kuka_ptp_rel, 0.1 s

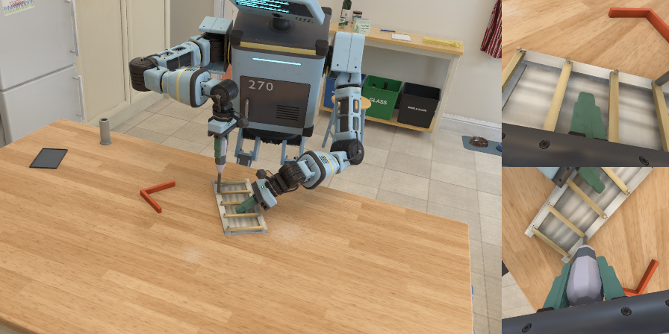R joints 104 36 -85 112 84 -93 2, 440 -132 941, 0 0 -100, 96 -28 0, 33. L joints 49 12 -43 84 56 -53 142, 522 -45 779, 27 -74 -61, -94 -34 0, 0. Torso joints 442. Base. Camera 1815 101 1665, -87 -8 -48, -14 99 8

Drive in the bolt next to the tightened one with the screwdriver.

R: PTP_REL {A1 -0.01, A2 -0.02, A3 -0.01, A4 0.03, A5 -0.02, A6 0.00, A7 0.05}
R: GRIP(0.3)
